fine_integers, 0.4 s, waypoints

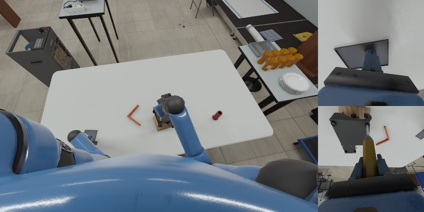R 413 33 340, 37 30 -88, -63 78 0, 36. L 246 532 17, 4 14 -99, -95 31 1, 2. Base. Camera 93 6 977, 46 4 -89, 9 -100 0
41327,3278,34017,-8943,25169,2216,3636,24616,53206,1716,-17722,24512,1370,159,0,0,0

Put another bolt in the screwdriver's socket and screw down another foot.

41342,3284,33473,-8936,25195,2255,2652,24652,53211,1711,-17725,24517,1372,0,-1,4,1
